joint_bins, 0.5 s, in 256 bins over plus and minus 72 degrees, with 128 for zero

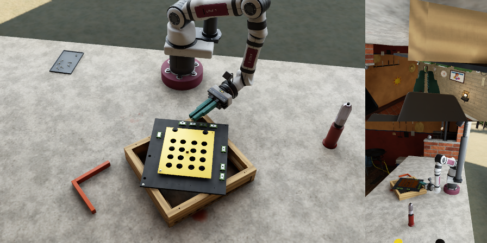R joints -62 59 125 -108 97 -23, 313 88 102, 75 -65 -14, 66 75 3, 6. Camera 1135 169 966, -67 -10 -73, -15 99 0

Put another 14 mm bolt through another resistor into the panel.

128 129 127 128 128 127 0
